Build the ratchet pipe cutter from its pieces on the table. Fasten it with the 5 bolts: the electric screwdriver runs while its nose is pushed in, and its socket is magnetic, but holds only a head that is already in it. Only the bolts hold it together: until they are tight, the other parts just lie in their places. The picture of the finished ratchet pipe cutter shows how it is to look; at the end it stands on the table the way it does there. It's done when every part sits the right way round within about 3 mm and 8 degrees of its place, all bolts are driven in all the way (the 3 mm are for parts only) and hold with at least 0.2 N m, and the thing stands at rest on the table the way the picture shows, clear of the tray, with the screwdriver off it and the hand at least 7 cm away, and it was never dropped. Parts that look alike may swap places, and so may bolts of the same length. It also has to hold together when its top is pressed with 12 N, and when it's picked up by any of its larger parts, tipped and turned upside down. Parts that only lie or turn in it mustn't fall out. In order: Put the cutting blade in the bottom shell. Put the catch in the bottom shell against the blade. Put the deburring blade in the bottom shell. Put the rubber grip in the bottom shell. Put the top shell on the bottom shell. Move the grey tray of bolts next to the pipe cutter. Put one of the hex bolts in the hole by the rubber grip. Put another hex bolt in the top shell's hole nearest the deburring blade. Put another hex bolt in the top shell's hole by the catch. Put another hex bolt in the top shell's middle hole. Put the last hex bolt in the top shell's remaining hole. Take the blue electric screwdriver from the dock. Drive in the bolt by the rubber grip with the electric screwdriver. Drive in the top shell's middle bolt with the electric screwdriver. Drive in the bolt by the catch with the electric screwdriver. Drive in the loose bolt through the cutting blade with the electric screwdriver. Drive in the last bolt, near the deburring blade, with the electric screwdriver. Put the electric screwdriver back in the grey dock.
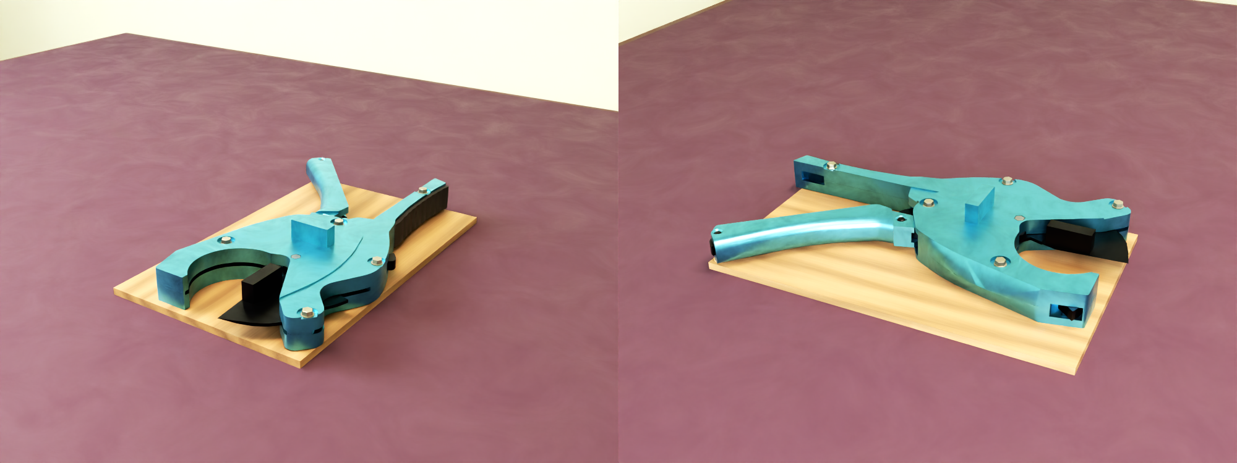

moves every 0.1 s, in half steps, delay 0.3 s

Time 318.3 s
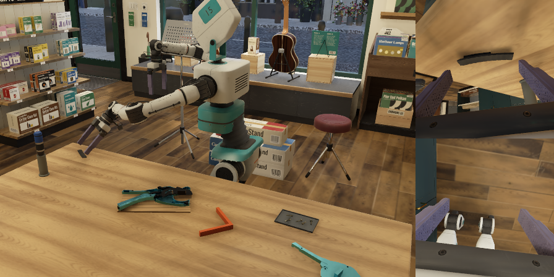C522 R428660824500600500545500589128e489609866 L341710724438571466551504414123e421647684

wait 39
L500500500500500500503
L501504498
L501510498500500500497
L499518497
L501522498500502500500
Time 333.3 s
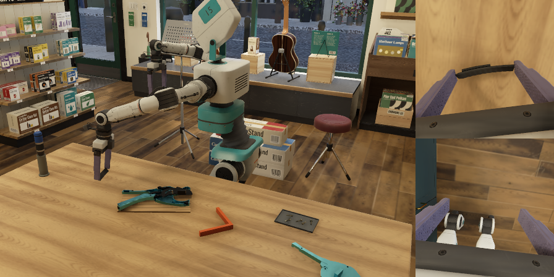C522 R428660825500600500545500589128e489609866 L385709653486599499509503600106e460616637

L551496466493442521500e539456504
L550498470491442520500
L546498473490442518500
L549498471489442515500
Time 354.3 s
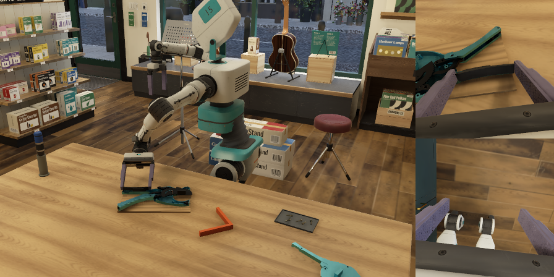C522 R428661825500600500545500589128e489609866 L426712626502547412400502498106e454629640

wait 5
L501504498502498501514
L501504498502498501506
hold
hold
L500502500
L504502499
L506500500
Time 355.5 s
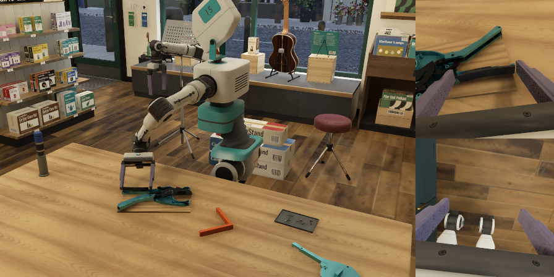C522 R428661825500600500545500589128e489609866 L426712626503547412400503498112e454629639

hold
L505502497
hold
L503502499
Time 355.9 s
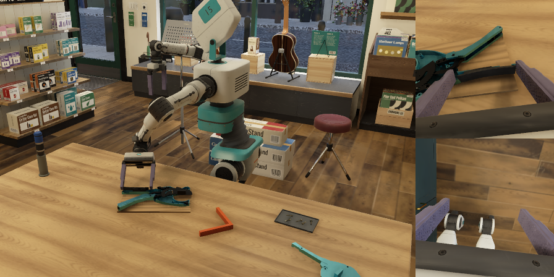C522 R428661824500600500545500589128e489609866 L427712626503548412400502498112e454628639

L503502499
L501502498500502500505
L498500499
L496498499500500500500
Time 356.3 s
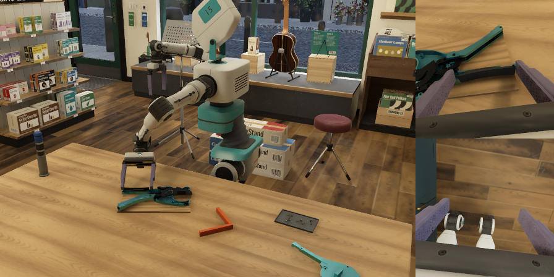C522 R428661825500600500545500589128e489609866 L427712626503548412400502498112e454628639

L497492497
L499484497500500500505
L502476501500500500497
L501480503
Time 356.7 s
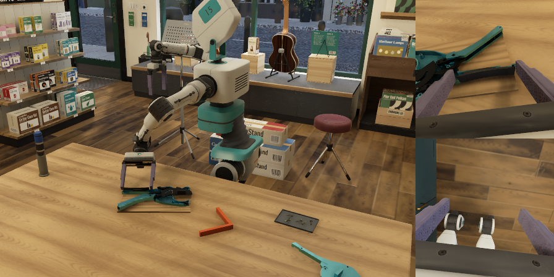C522 R428661824500600500545500589128e489609866 L427712626503548412400502498117e454628639

L500490500
L500498500500500500507
hold
hold
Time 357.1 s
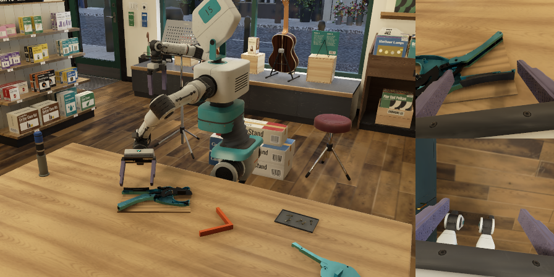C522 R428661824500600500545500589128e489609866 L427708626503548412400502498117e456625639

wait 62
L500498500
L500496500500500500496
L499494497502502501500
L497492495506504502485
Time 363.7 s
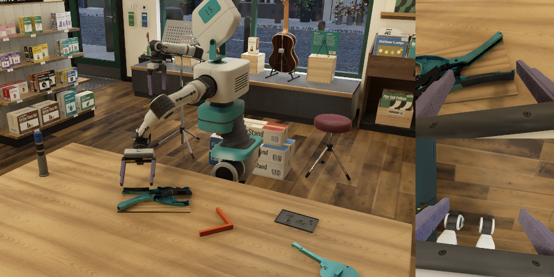C522 R428661824500600500545500589128e489609866 L427707626503548412400502498114e456625638

L494492486512510502500
L490492478519514500467
L491494470528520498500
L491496463534524498482
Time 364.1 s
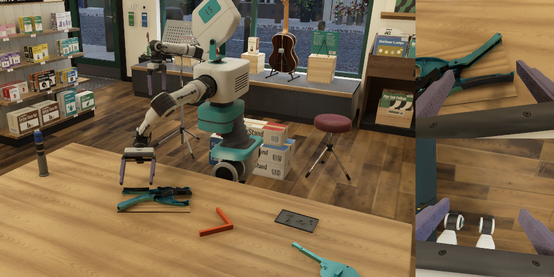C522 R428661824500600500545500589128e489609866 L426706625500551414400501500111e457623638

L492496460537526497500
L491496462537528495483
L491498462538528493500
L491500462538528493488
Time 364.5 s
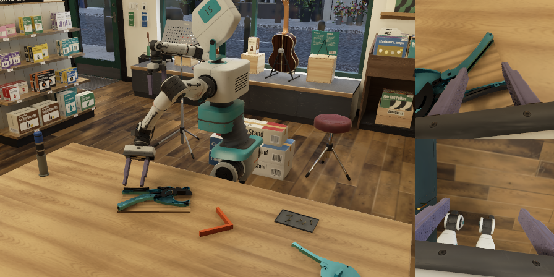C522 R428661824500600500545500589128e489609866 L424705618489567427401501516063e468605636

L490500465534526492500
L490498472528522492500
L487496475523520493495
L488496473521518492500e506506495
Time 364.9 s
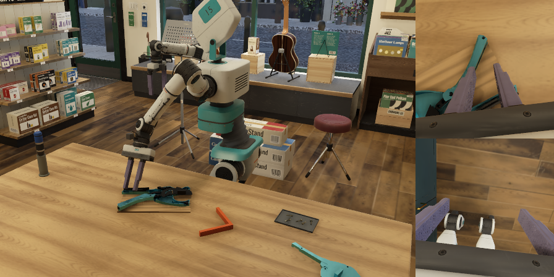C522 R428661824500600500545500589128e489609866 L423705609480585451406499535033e482589639

L490498474521518492500
L493502477522520490500
L492500472526524485500
L489500469529528482500
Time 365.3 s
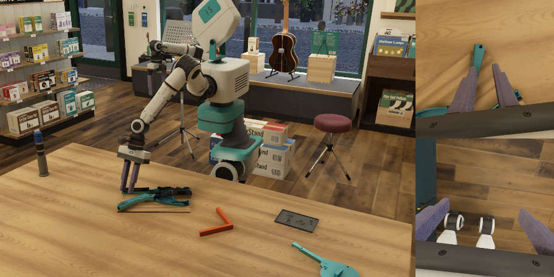C522 R428661825500600500545500589128e489609866 L420704603480593470412497548028e482585642

L486500470529528482503
L488500471524524484500
L491498476516518488500
L495498484509512490500
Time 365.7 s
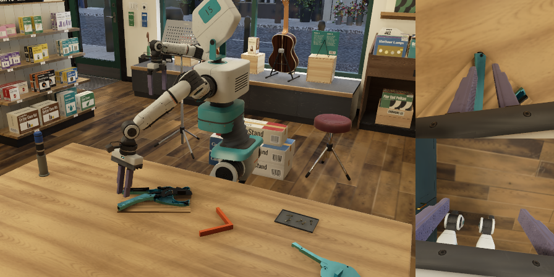C522 R428661824500600500545500589128e489609866 L418704596487599492422494562028e486599635

L499498491504506495495
hold
L501500498
L501500498498500499506
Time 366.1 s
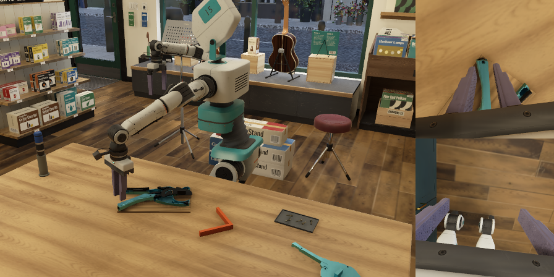C522 R428661824500600500545500589128e489609866 L416703593495600506429492570031e476610633

hold
hold
hold
hold
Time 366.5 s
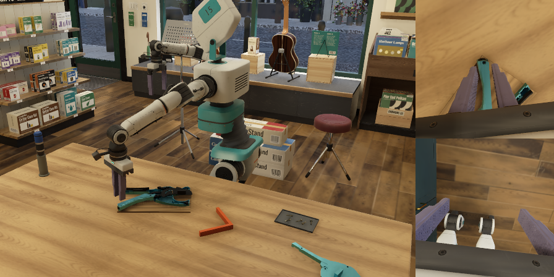C522 R428661824500600500545500589128e489609866 L417703592495600505429493571026e475611633

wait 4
B498500500
B494500500
L500500500 B489500500
B483500500
B477500501
B471500501
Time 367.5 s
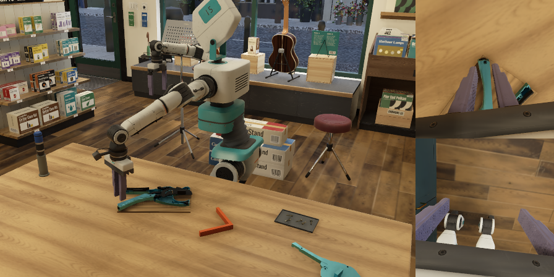C522 R429661824500600500545500589128e490609866 L417703592495600505429493570027e476611633

R501498498 L503500499 B466500500
L500500500 B462500500
B457500501
L503500499 B452500501
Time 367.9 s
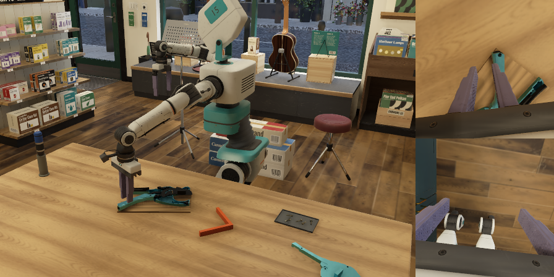C522 R438661820500600500545500589128e498609861 L426703587495600505429493570027e485611628

B448500501
B444500501
B440500501
B437500501
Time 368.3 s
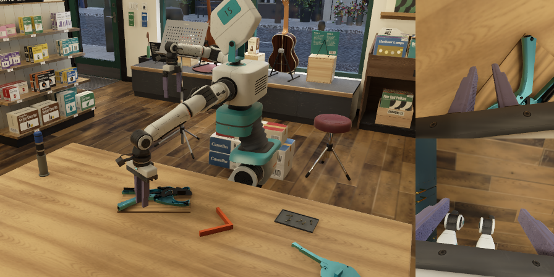C522 R454661811500600500545500589128e514609853 L443703579495600505429493570027e501611620

B435500501
B432500501
B430500501
B428500501
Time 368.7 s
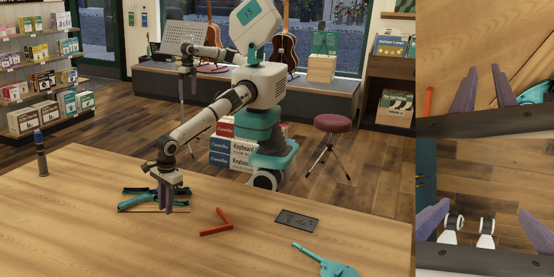C522 R477661799500600500545500589128e537609841 L467703567495600505429493570027e525611608

B427500501
B426500501
B426500501
B427500501
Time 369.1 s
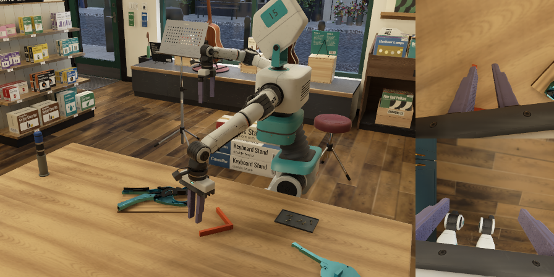C522 R504661786500600500544500590128e564609828 L495703553495600505429493570027e553611595

B427500501
L500500500 B428499501
B430499501
B432500502
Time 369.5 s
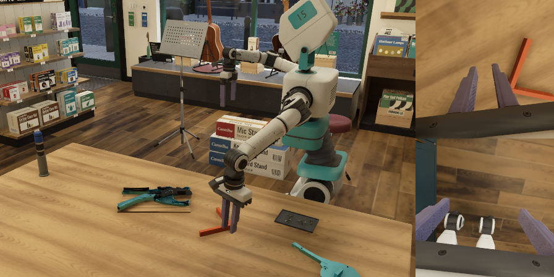C522 R533661771500600500544500590128e593609814 L524703539495600505429493570027e582611580

R498500499 B434500502
R499500497 B436500501
R500500500 B439500500
L497500501 B443500501
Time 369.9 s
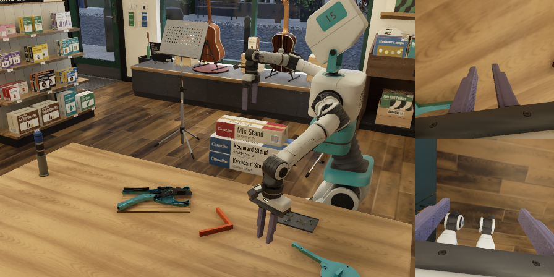C522 R561661758500600500544500590128e621609800 L553703525495600505428493569027e611611567

B448500501
L500500500 B452500501
L500500500 B456500501
B460500501
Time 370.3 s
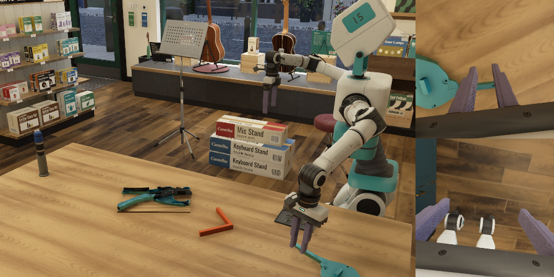C522 R585661746500600500544500590128e644609788 L578703513495600505428493569027e635611555

R499500502 L497500501 B465500500
B471500500
R499502502 B477500500
B482500500
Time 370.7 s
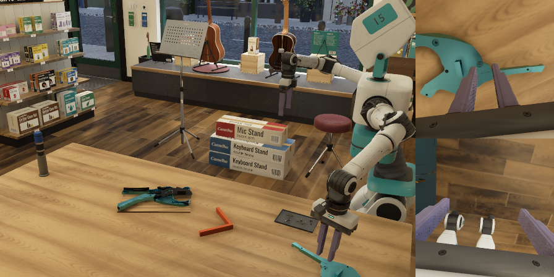C522 R602661737500600500543500590128e662609780 L596703504495600505428493569027e653611547

B487500500
B493500501
hold
hold
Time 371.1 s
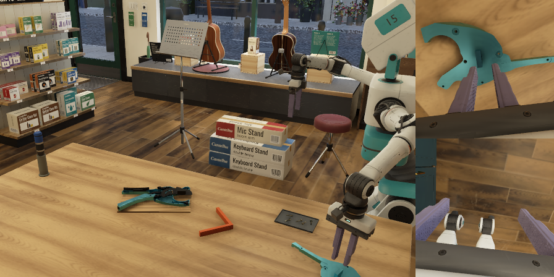C522 R612661732500600500543500590128e672609776 L605703500495600505428493569027e663611542

hold
hold
hold
hold
